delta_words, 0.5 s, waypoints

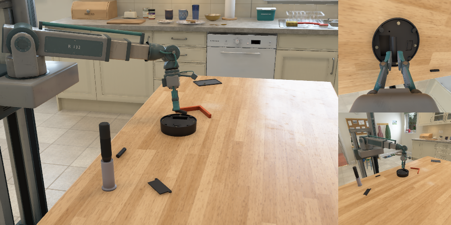R 22 578 1590, 11 96 -27, -10 -26 -96, 14. Base. Camera 674, -1 36 93, 100 2 0

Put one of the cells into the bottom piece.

R left 4 down 26 away 12 tipaway 0 close 4 B500500500
